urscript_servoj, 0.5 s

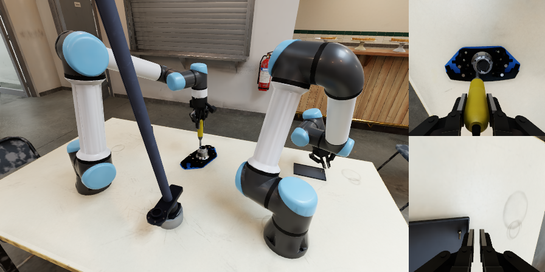R joints -26 17 129 160 112 147, 524 -595 50, 3 -44 -90, 7 -90 44, 8. L joints 30 7 104 112 90 100, 446 42 201, 2 -1 -100, -94 34 -2, 29. Camera -506 -309 682, 83 28 -48, 33 -94 1
servoj([-0.4476, 0.3039, 2.2522, 2.7963, 1.9618, 2.5719]) # right
rq_move(231) # right
servoj([0.5220, 0.1307, 1.8181, 1.9631, 1.5676, 1.7483]) # left
rq_move(168) # left

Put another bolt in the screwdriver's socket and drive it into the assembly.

rq_move(228) # right
servoj([0.5206, 0.1368, 1.8305, 1.9817, 1.5617, 1.7469]) # left
rq_move(196) # left
